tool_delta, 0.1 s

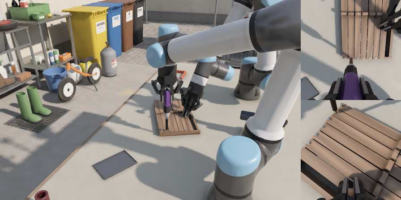R 169 641 1080, -35 90 -27, -61 0 79, 9. L 62 493 955, 0 100 0, 100 0 8, 28. Camera 1454, -1 47 88, 100 2 0

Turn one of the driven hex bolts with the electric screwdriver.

R496499507500499500501 L500500499500500500490
